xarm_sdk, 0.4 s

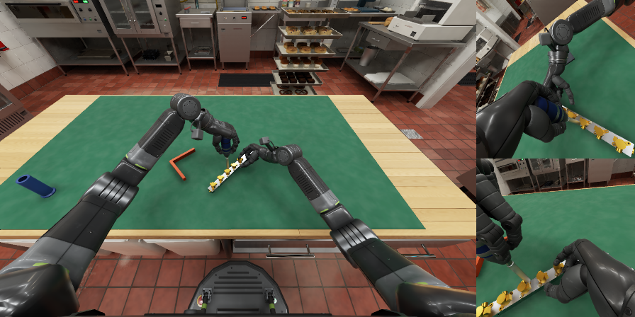R 553 -15 49, -12 71 -69, 99 11 -6, 23, tips 15 20 124, 15 73 125, 6 44 74, -10 40 66, -21 39 59. L 524 44 147, 0 -1 -100, -26 97 -1, 25, tips 15 -25 124, 24 -65 125, 6 -66 125, -10 -43 56, -22 -42 51. Base. Head 0 46. Camera 105 0 588, 65 0 -76, 0 -100 0
right.set_servo_cartesian([552.6, -14.8, 49.0, -174.9, -46.2, 92.5])
right.set_gripper_position(206)
right.move_thumb(15.1, 20.1, 124.0)
right.move_index(15.4, 73.1, 125.1)
right.move_middle(6.3, 43.7, 74.4)
right.move_ring(-9.7, 40.2, 66.1)
right.move_little(-21.2, 38.6, 59.3)
left.set_servo_cartesian([524.0, 44.2, 147.0, -179.6, -0.1, -165.0])
left.set_gripper_position(222)
left.move_thumb(15.3, -25.2, 124.4)
left.move_index(24.0, -65.0, 125.2)
left.move_middle(5.8, -65.7, 125.4)
left.move_ring(-9.8, -43.1, 55.8)
left.move_little(-22.3, -42.1, 50.5)
base.move(0.0, 0.0, 0.0)
head.move(0.0, 45.7)

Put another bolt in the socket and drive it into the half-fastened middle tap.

right.set_servo_cartesian([551.2, -14.8, 51.7, -173.6, -45.7, 91.4])
right.set_gripper_position(227)
right.move_thumb(15.0, 19.7, 124.1)
right.move_index(12.8, 78.8, 125.4)
right.move_middle(6.2, 43.7, 74.5)
right.move_ring(-9.8, 40.3, 65.9)
right.move_little(-20.7, 38.7, 58.7)
left.set_servo_cartesian([522.9, 44.5, 179.9, -179.7, -0.2, -165.0])
left.set_gripper_position(90)
left.move_thumb(18.3, -59.6, 111.4)
left.move_index(21.3, -48.3, 119.2)
left.move_middle(5.3, -48.8, 118.3)
left.move_ring(-9.8, -43.3, 55.6)
left.move_little(-22.1, -42.1, 50.4)
